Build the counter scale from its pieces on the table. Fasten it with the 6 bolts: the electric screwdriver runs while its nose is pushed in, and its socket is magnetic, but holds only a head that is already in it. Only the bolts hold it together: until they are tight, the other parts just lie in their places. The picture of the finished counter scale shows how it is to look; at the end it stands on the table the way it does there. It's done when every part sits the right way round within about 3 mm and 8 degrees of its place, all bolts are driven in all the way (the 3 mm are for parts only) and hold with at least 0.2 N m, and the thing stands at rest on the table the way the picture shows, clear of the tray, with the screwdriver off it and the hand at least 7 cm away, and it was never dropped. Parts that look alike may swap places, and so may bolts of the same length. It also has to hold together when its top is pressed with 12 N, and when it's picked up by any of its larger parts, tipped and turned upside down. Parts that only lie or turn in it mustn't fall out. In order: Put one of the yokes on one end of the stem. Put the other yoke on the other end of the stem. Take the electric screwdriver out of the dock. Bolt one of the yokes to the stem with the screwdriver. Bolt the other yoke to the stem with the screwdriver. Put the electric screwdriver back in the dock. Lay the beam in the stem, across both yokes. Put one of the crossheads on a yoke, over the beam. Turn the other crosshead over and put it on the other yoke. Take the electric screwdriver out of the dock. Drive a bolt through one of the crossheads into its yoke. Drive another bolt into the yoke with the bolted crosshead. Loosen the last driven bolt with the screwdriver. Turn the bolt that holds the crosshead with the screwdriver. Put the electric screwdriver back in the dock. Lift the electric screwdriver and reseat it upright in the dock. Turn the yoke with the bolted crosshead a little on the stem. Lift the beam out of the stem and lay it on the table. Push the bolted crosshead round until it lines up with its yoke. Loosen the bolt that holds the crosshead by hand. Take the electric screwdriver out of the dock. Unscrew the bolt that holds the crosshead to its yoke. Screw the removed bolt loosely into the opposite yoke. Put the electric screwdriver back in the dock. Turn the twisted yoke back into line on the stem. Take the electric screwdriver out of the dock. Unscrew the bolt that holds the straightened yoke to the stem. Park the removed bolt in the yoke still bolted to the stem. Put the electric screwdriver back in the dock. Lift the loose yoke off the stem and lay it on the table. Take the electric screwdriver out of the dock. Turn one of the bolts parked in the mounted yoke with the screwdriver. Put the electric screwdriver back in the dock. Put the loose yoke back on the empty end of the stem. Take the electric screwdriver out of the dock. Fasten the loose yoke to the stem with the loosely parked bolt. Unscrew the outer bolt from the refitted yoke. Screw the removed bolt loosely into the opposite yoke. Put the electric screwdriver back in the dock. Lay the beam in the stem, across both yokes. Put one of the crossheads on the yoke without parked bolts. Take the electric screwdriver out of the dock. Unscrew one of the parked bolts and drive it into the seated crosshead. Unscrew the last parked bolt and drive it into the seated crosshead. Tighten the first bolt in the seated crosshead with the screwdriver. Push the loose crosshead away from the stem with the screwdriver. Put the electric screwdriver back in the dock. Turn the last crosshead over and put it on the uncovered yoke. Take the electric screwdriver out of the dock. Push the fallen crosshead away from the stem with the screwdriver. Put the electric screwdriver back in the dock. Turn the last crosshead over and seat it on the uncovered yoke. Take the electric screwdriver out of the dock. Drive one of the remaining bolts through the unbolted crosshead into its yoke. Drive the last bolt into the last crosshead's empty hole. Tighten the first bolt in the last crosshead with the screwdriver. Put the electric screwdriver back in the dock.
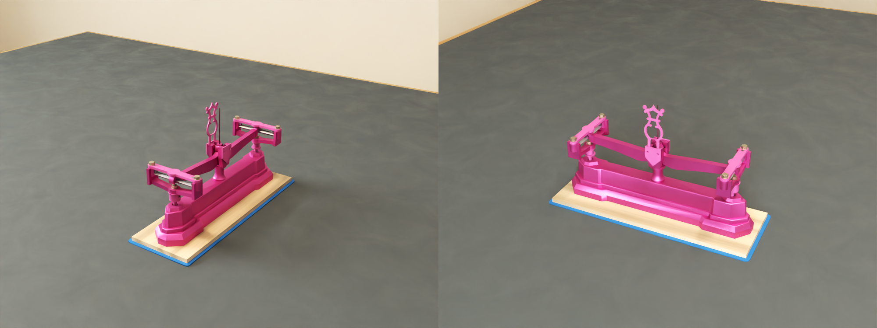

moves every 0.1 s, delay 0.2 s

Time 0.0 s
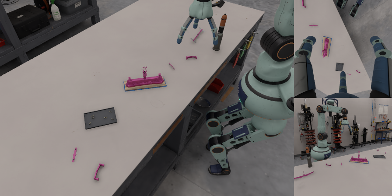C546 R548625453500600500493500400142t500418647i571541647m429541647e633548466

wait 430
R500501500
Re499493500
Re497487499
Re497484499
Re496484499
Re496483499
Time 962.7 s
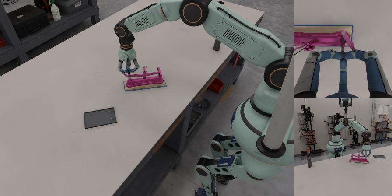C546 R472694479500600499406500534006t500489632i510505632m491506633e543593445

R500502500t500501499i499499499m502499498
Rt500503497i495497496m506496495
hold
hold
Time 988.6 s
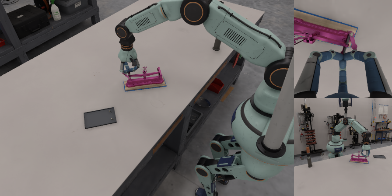C546 R472694479499600502400499507001t500492631i507505632m493504631e543592444

R500505500500488499500
R500504499500488499500i496496497m505499497
R500504499500489500500i496495497m506499497
R500505500500493500500t500504498i495494496m507498496
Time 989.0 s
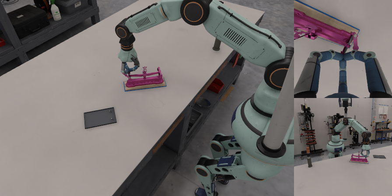C546 R472694479499600502400499490001t500491631i507505632m493504631e543592444

Rm507497496
Rt500505498i494493495m507496495
Ri493493495m508496495
Rt500506497i492493494m509495494
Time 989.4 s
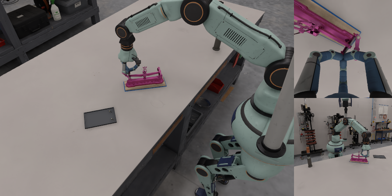C546 R472694479499600502402499482001t500491631i507505632m493505631e543592444

Ri492492493
Ri491492493m510495493
Rt500507496i491491492m511494492
R500504499499497500500t500508495i490491491
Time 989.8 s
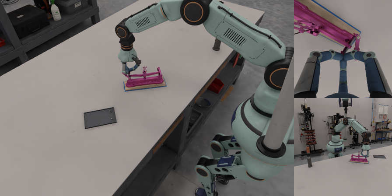C546 R472694479499600502402499482001t500491631i507505632m493505631e543592444

R500505499499492500500i489490491m512493491
R500505500500489500500t500509495i489490490m512493490
R501505500500488500500i488490489m513493489
R501504500500488500500t500510494i488489489m514493489
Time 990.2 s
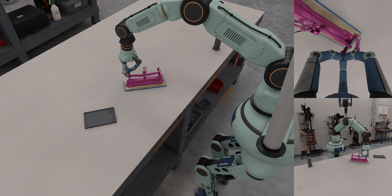C546 R472694479498600501403499474001t500491631i507505632m493504631e543592444

R501504499500489499500i487488488m515492488
R500505499500492499500t500511493i487488487
Ri486487486m516492487
R501504500500499500500t500509495i489489489m513494490
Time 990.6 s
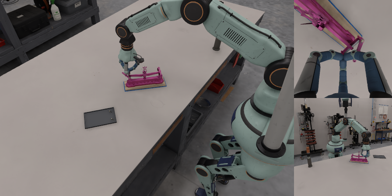C546 R472694479499600501409499459001t500491631i507505632m493504631e543592444

Rt500506497i493491493m510496493
Rt500504499i496492496m506497496
Rt500502500i498494497m504499498
hold
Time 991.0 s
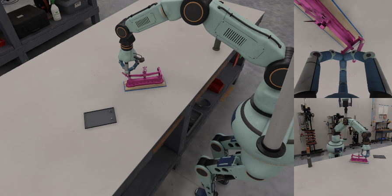C546 R472694479498600501410499457000t500491631i507505632m494504631e543592444

R501505499
hold
hold
Rm503498498
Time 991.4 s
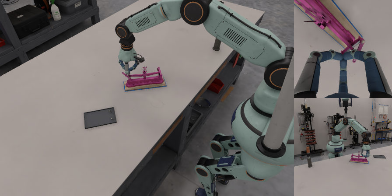C546 R472694479498600501410499457001t500492631i508503632m494505631e543592444

Ri495497497m503497498
Ri495498497
hold
hold
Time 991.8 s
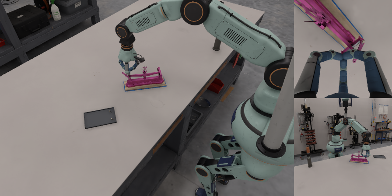C546 R472694479498600501410499457001t500492631i509503632m494505631e543592444

Rt500501500
hold
Ri495499497
hold
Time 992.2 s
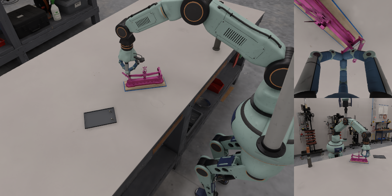C546 R472694479498600501410499457001t500492631i509503632m494505631e543592444

Ri494499497
hold
hold
Ri494500497
